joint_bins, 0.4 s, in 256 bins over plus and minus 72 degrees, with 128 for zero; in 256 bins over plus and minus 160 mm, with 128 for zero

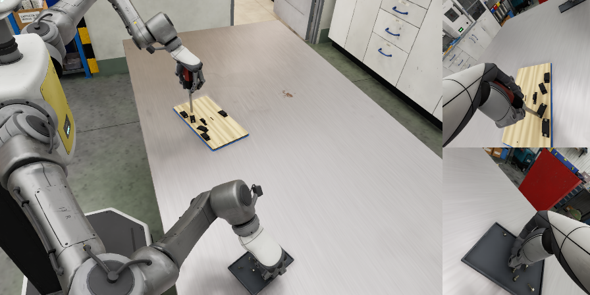R joints 38 80 -62 119 38 -85 121, 562 -493 5, 3 2 -100, 45 -89 0, 0, tips 19 45 122, 20 57 122, 7 48 70, -11 45 62. L joints 89 80 -96 139 58 -43 53, 532 184 146, -2 2 -100, -77 64 2, 19, tips 15 -30 133, 27 -64 135, 6 -67 134, -11 -46 60. Torso joints 607. Base. Camera 327 -848 794, 22 70 -67, 95 -30 0

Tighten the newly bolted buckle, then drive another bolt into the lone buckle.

128 128 128 128 128 128 128 1 128 128 128 128 128 128 128 128 128 128 128 128 129 128 128 127 131 129 126 11 128 128 128 128 128 128 128 128 128 128 128 128 128 128 128 128
